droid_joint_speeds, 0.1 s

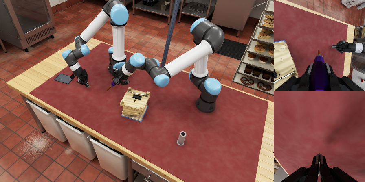R joints -42 -2 134 111 69 26, 423 -444 80, -1 50 -87, -95 -28 -15, 2. L joints 35 12 101 134 62 40, 428 -137 270, 0 -57 -82, 0 -82 57, 30. Camera 1221 484 1143, -62 -36 -70, -52 86 2

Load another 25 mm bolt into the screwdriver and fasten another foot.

[0.29, -0.09, 0.21, 0.02, -0.40, 0.90, 1.00, -0.02, 0.17, 0.27, 0.68, -0.33, 0.15, 0.76]
